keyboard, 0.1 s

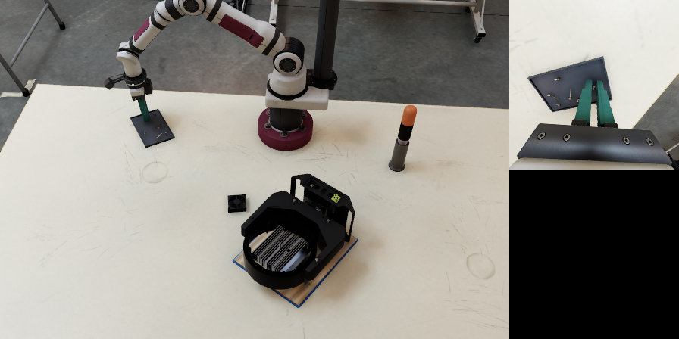R -351 1250 1393, 7 100 1, -11 -1 99, 8. Camera 1267, 0 73 68, 100 0 0

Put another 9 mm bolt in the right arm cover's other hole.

> x8
